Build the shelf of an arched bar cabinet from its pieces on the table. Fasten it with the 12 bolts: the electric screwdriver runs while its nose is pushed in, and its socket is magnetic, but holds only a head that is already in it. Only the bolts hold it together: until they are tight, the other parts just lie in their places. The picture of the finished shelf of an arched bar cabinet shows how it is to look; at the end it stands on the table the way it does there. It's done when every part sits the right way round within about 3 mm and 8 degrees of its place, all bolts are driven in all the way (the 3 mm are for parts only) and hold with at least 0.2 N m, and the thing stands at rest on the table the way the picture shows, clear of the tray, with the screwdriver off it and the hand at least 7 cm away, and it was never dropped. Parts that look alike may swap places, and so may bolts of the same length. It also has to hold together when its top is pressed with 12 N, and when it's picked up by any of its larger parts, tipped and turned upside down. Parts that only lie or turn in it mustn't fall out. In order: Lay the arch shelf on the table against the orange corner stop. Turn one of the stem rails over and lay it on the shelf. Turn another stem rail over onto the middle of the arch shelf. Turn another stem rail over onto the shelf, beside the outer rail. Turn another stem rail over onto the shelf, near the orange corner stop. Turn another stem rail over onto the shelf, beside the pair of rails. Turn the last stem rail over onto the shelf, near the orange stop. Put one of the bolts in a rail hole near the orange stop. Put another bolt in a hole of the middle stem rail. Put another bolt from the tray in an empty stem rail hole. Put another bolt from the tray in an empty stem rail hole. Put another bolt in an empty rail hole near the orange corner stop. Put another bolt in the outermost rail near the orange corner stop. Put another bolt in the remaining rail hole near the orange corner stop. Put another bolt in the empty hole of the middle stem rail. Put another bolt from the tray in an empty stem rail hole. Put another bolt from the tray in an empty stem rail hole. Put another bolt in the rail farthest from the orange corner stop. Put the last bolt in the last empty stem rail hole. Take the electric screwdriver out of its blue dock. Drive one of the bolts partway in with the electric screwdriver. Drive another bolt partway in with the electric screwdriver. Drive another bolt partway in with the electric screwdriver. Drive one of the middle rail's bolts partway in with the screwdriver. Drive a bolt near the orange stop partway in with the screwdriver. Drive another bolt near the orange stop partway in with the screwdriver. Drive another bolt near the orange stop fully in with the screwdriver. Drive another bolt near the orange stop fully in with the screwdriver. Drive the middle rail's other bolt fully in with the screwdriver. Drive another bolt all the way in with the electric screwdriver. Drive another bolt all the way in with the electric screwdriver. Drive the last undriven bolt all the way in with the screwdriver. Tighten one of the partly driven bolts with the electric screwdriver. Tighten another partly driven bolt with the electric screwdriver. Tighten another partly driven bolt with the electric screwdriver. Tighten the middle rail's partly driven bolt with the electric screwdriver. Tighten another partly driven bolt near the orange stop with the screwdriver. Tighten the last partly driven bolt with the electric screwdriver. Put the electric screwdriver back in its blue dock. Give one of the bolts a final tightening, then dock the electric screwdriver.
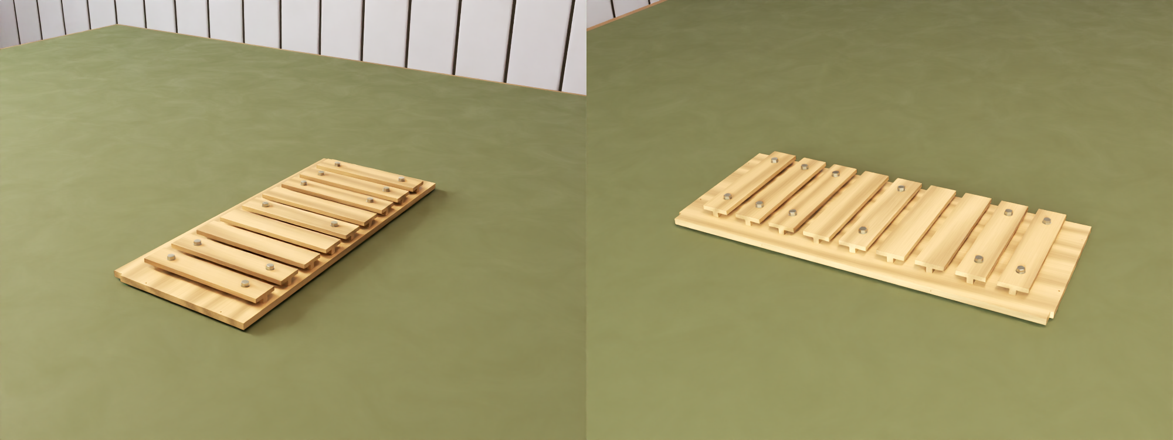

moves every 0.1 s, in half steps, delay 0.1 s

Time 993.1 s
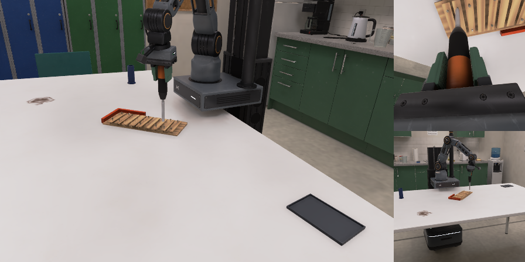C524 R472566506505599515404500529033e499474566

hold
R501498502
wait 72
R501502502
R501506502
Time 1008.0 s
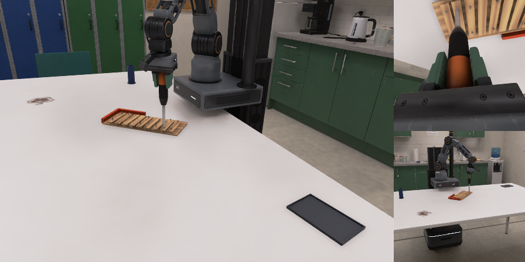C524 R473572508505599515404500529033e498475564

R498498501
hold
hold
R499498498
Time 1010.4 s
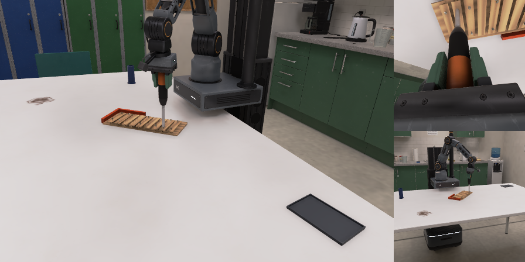C524 R472572508505599515404500529033e498475564

hold
hold
hold
hold
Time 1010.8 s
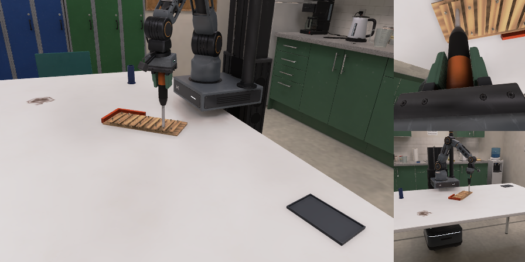C524 R472572508505599515404500529033e498475564

hold
hold
hold
hold
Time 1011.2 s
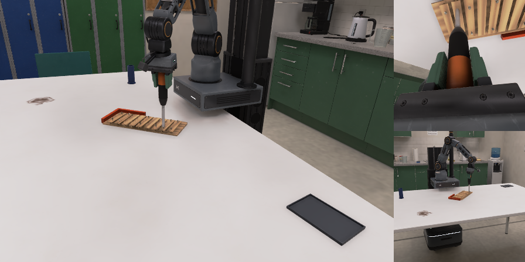C524 R472572508505599515404500529033e498475564

R500500500
R500502500
R500504500
R500506500
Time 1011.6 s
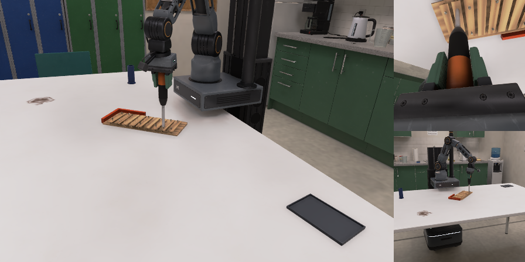C524 R472572507505599515404500529033e498475564

R500508500
hold
R500508500
R500510500
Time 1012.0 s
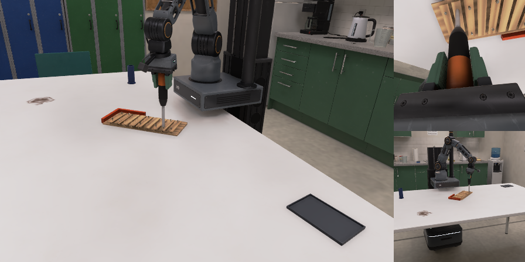C524 R472573507505599515404500529033e498475563

hold
hold
hold
hold
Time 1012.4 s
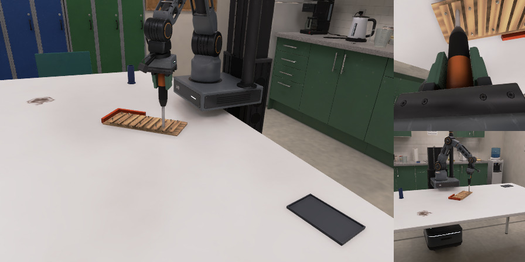C524 R472573507505599515404500529033e498475563

hold
hold
hold
hold
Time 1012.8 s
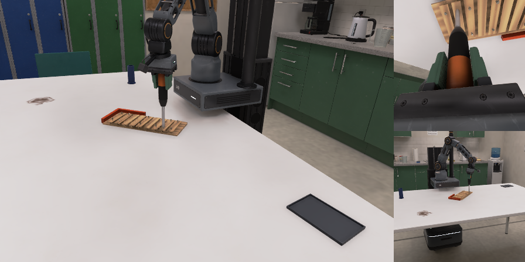C524 R472573507505599515404500529033e498475563

hold
hold
hold
hold
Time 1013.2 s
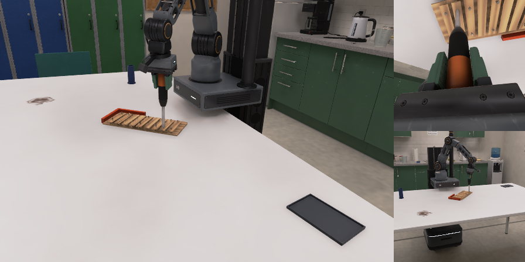C524 R472573507505599515404500529033e498475563

hold
hold
hold
hold
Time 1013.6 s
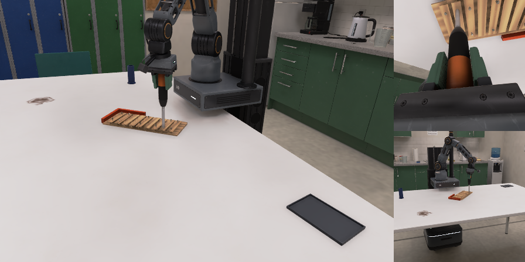C524 R472573507505599515404500529033e498475563

hold
hold
hold
hold
